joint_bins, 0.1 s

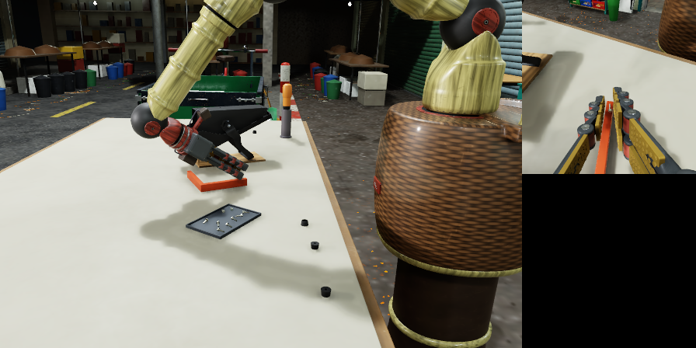R joints -2 63 20 61 -27 88 -19, 554 -103 52, -68 -48 -55, -58 82 0, 13. Torso joints 255. Base. Camera 467 991 400, 2 -95 -31, -100 -2 1

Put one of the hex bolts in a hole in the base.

126 144 122 115 123 147 126 25 128 128 128 128
